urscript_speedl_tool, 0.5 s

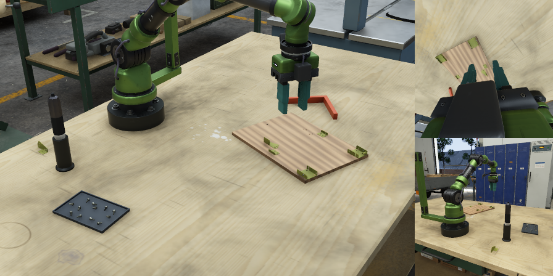R 187 547 1145, 0 100 0, -94 0 -33, 40. Camera 1503, -1 48 88, 100 2 0

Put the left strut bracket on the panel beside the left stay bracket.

speedl(in_tool([-0.048, 0.132, -0.128, 0.01, 0.00, 0.63]), a=5)
rq_move(146)
